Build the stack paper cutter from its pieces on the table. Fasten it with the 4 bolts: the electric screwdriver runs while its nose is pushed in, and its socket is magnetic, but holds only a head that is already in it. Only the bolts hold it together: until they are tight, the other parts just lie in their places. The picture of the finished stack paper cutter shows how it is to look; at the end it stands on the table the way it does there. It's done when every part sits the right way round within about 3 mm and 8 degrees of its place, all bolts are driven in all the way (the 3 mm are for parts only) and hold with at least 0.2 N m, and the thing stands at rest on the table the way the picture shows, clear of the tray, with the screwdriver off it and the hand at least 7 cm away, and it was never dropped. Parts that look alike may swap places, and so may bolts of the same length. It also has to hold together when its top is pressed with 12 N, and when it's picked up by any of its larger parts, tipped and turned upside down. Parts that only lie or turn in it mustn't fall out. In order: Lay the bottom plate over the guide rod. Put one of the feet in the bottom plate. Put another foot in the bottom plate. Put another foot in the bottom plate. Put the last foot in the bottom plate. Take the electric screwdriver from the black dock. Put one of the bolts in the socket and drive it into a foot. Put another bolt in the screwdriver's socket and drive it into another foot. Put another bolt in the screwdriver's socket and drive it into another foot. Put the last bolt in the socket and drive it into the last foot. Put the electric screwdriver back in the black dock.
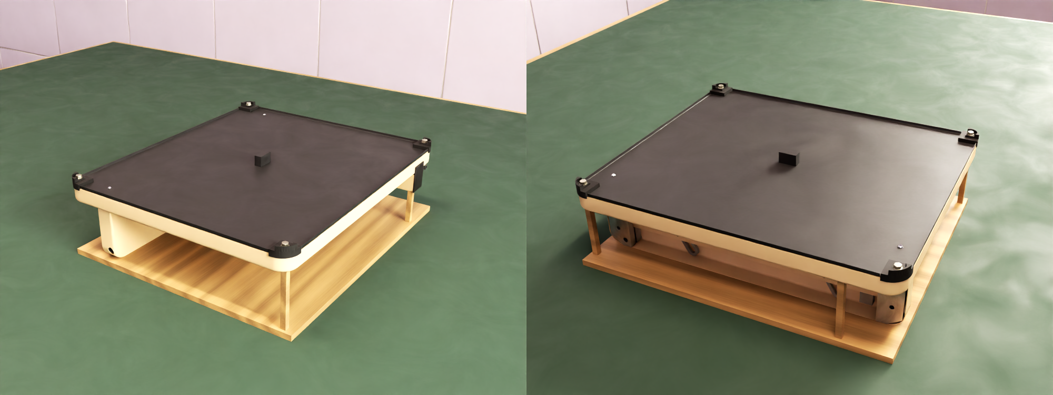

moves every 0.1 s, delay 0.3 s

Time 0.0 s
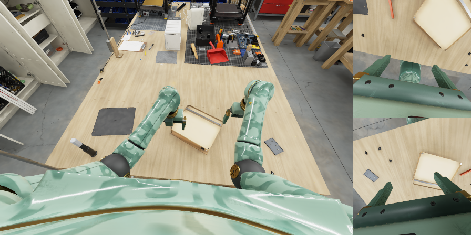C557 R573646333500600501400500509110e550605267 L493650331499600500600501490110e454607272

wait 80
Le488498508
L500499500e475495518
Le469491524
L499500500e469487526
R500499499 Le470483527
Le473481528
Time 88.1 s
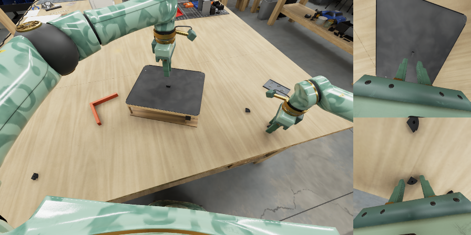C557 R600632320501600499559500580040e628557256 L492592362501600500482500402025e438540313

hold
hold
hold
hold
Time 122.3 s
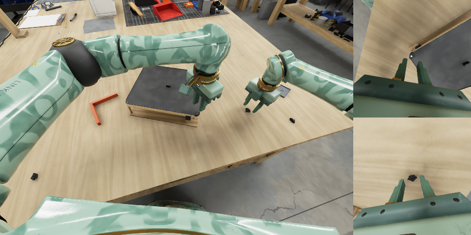C557 R584629343499600499557500418040e612560277 L520599325501600500445500584027e448546312

R500503500
hold
hold
R500500499500500500484
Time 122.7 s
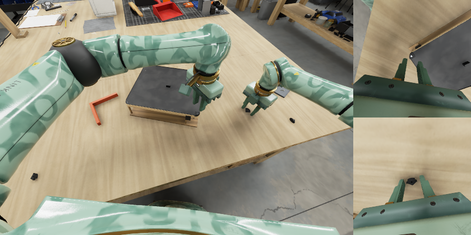C557 R584632343499600499557500418040e611561277 L520599325501600500445500584027e448546312

hold
hold
hold
hold
hold
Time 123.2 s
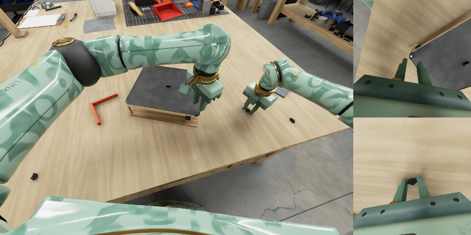C557 R584632343499600500557500418027e611561277 L520599325501600500445500584027e449546312

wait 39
R500499500 L500499500499500500505
R500495500 L499498501499498497500
R499490501 L497497503499495493500
R495484501501496502500 L494495506498491486500
R490479500501491505500 L492492509496487479500
R481477500502483510500 L489489512493484474500
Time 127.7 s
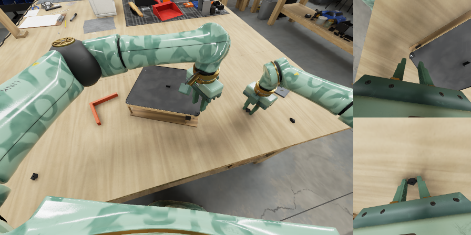C557 R584631343499600499557500418027e611560277 L520598325503600499444503583032e446547312

R473477500504476514500 L488488513491482471500
R467478500507470517500 L487487514488482470500
R463479499510466520500 L486485514487483470500
R461479499513465520500 L485484514485484470500
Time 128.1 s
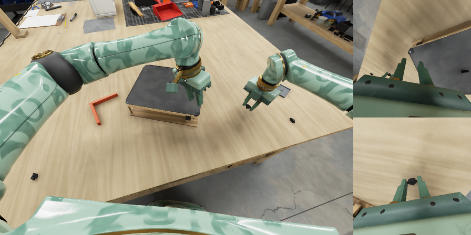C557 R578623343489599501570508429027e613558276 L516595329535594495433528569032e426557309

R460479500515466520500 L485483514483485470500
R460478500518467520500 L485483514482488471500
R460478500520468520500 L484483515481489471500
R461477500523470520500 L485483514481491472500
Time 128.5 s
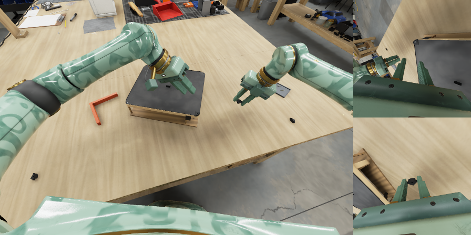C557 R562614344462592504589538473027e614559275 L510589335572569492440567543032e411569300

R460476500525471520500 L486485512482493475500
R461476501527473519500 L490488509486496481500
R461477501529475519500 L494492506491498487500
R462477500531478519500 L498496502495499493500
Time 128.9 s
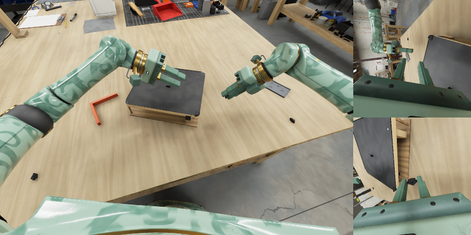C557 R545604344436576506575561527027e613564274 L503582341594533491468594514032e406579292

R463476500533480519500 L500499500
R463476500534483519500 L500499499
R464476500535485519500
R466478499534488517500
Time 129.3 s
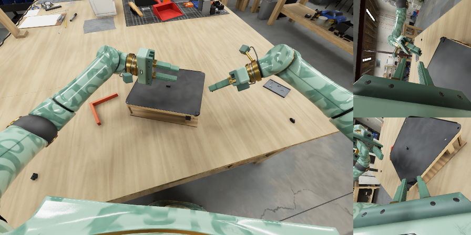C557 R528594344416554507541554574027e608571275 L501579344598517491483599502032e407582290

R470480499530492515500
R478485498523495512500
R487490498515497508500
R494495499507498504500
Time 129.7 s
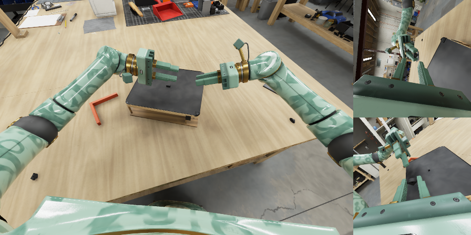C557 R513584344404527509513517598027e600580275 L501579344598517491483599502032e407582290

R497498499
hold
hold
hold
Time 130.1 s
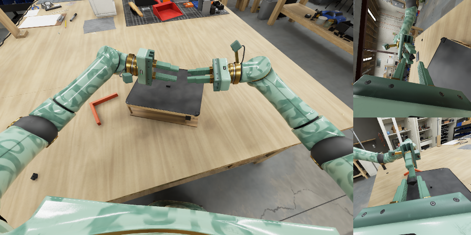C557 R508580343402516508508499600027e597583275 L501579344598517491483599502032e407582290

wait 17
L504500499
L509502499
L516504499500499500500
L519504499
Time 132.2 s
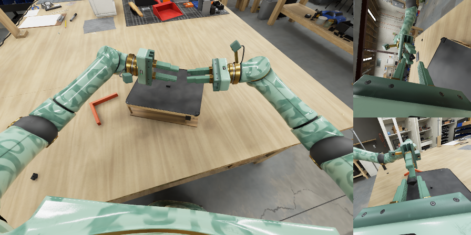C557 R508580343402516508508500600027e597583275 L501579344598517491483599502032e407582290

L518503498
L513502499
L508501499
L505501499
